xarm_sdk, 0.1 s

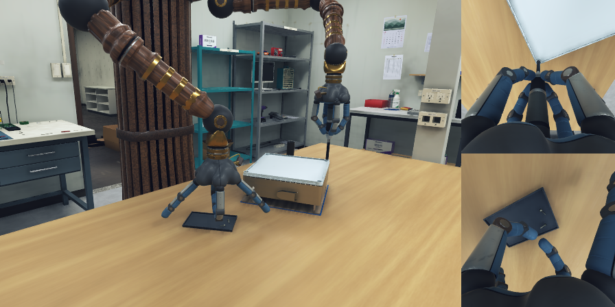R 608 -277 795, 0 0 -100, 80 -60 0, 11, tips 0 -15 163, 146 0 158, 0 15 163, -146 0 157. L 655 280 989, 1 1 -100, -71 -70 -2, 22, tips 0 20 178, 21 0 178, 0 -22 178, -21 0 178. Base. Camera 1210 -852 1198, -67 70 -25, 72 69 1
right.set_servo_cartesian([608.1, -276.9, 794.9, 179.9, 0.2, 53.1])
right.set_gripper_position(47)
right.move_thumb(0.0, -15.4, 162.9)
right.move_index(145.5, 0.1, 157.7)
right.move_middle(0.0, 15.0, 162.7)
right.move_ring(-145.9, 0.2, 157.4)
left.set_servo_cartesian([654.7, 279.9, 989.0, -179.1, -0.3, -45.4])
left.set_gripper_position(98)
left.move_thumb(0.0, 20.3, 177.7)
left.move_index(20.7, 0.0, 178.0)
left.move_middle(-0.1, -21.7, 177.8)
left.move_ring(-21.3, 0.3, 177.9)
base.move(0.0, 0.0, 0.0)

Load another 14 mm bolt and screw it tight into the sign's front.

right.set_servo_cartesian([608.2, -276.9, 794.8, 180.0, 0.0, 53.2])
right.move_index(145.8, 0.1, 157.5)
right.move_middle(0.0, 14.7, 162.9)
right.move_ring(-145.8, 0.2, 157.5)
left.set_servo_cartesian([654.5, 279.8, 987.3, -179.1, -0.3, -45.4])
left.set_gripper_position(32)
left.move_thumb(0.0, -2.8, 163.6)
left.move_index(-13.4, 0.8, 153.9)
left.move_middle(-0.2, 12.3, 153.8)
left.move_ring(13.7, -0.5, 152.9)
base.move(-0.1, 0.0, 0.0)
